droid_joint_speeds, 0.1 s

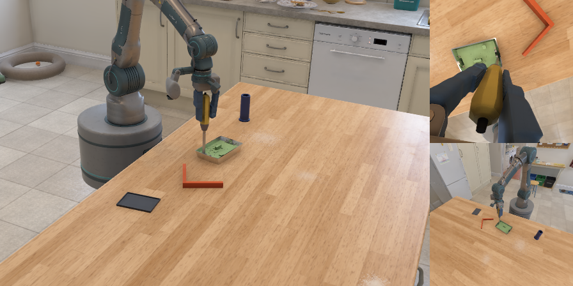R joints 19 8 115 0 57 -159, 438 -142 170, -1 0 -100, -64 -77 0, 30. Torso joints 30. Base. Camera 1199 -1686 914, -37 82 -44, 90 43 3

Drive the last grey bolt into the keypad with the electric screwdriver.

[0.00, 0.00, 0.00, 0.00, 0.00, 0.00, 0.77, 0.000, 0.000, 0.000, 0.00]
